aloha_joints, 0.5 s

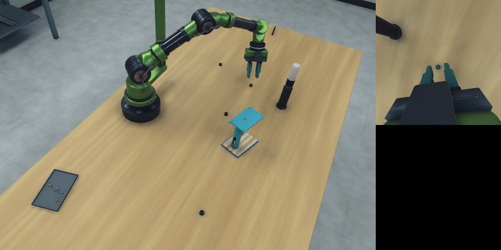R joints -51 54 8 59 -49 91 96, 360 404 834, 15 -26 -96, -87 -50 0, 30. Camera 613 -773 1724, -30 61 -74, 87 48 4
[-0.883, 0.945, 0.139, 1.025, -0.855, 1.582, 1.675, 0.32]

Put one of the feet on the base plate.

[-0.874, 1.027, 0.165, 0.993, -0.806, 1.491, 1.725, 0.32]
